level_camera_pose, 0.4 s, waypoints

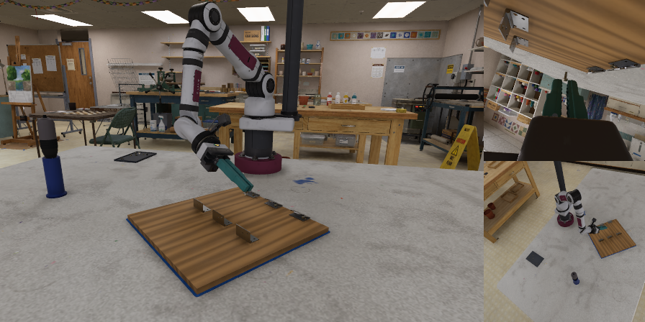R 12 222 626, 63 46 -63, 61 21 77, 6. Camera 295, 0 26 97, 100 -2 0
R503556406563546437561521577006

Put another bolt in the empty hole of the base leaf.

R523559403572536440560511579007
